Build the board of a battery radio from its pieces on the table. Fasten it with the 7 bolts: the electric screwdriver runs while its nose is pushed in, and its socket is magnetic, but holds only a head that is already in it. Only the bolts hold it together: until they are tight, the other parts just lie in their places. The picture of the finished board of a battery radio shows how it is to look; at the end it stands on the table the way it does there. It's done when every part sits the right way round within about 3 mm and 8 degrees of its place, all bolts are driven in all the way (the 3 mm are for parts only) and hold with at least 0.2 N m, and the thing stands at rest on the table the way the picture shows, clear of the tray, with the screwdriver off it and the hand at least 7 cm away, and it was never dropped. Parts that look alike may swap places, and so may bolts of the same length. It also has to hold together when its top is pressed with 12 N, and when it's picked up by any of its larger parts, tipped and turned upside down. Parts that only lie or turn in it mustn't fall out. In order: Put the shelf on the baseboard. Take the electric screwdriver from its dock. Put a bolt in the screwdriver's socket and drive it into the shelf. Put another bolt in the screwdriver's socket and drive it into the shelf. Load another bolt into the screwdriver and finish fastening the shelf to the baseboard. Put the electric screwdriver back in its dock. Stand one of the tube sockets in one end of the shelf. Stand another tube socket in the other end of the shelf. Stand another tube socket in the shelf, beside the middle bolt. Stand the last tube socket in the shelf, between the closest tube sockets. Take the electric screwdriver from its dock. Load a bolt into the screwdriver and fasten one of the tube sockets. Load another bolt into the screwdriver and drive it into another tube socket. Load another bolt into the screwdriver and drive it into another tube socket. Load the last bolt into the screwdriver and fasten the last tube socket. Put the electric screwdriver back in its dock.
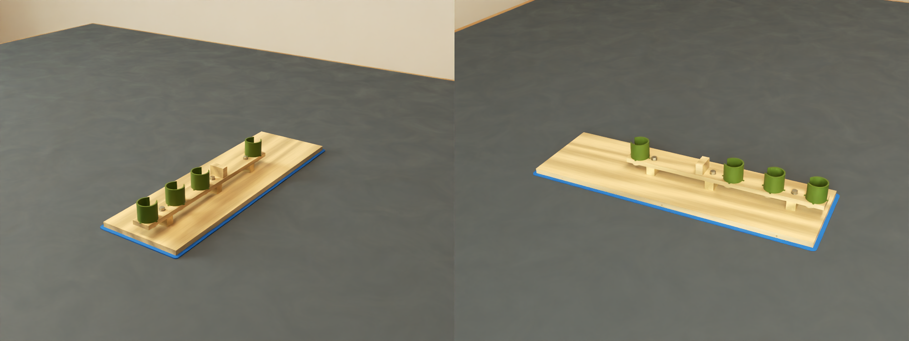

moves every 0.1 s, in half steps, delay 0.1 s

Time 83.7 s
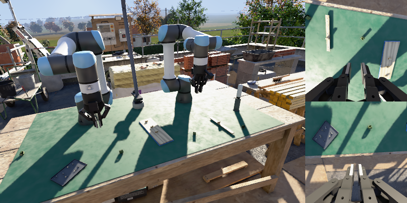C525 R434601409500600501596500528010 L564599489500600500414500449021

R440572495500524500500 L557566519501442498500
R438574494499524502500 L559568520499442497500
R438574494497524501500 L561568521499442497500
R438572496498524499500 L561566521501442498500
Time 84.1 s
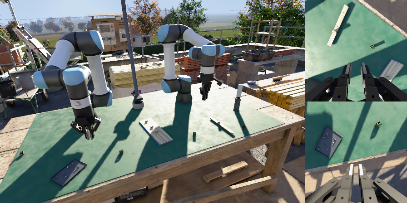C525 R421616408500600501599500511009 L577613494501600500443500418021

R437572496500524500500 L560568522501440498500
R438572494499524502500 L560566522499440497500
R438574494499524502500 L560568522499440497500
R439574496499524502500 L558570522501442498500
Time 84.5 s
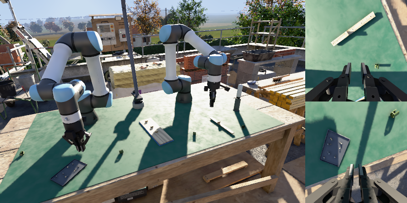C525 R406634406500600501600500490009 L592629499501600500490500401021

R444572496499522502500 L552568522501448498500
R451570494500520500500 L544566519499454497500
R461566496498516499500 L536562511499464497500
R473556498497510501500 L527554508501476498500
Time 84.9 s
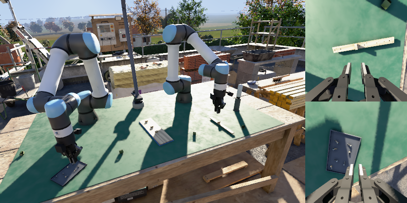C525 R396648405500600501597500476009 L601642503501600501524500403021

R484540498499506502500 L515536506500486500500
R493520497 L507518503498492499500
R497510501 L502506501
L500502500
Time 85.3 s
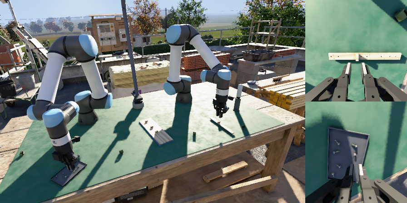C525 R391657405500600501596500471009 L606651504501600500537500407021

hold
hold
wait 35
L500502500
R499504502 L500506500
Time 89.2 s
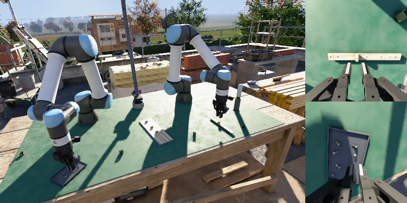C525 R392657405500600501596500471009 L606651504502600500537500407021

R499508504 L501512498
R500514506 L501522498
R499518508 L503530499
R500522506 L503532499
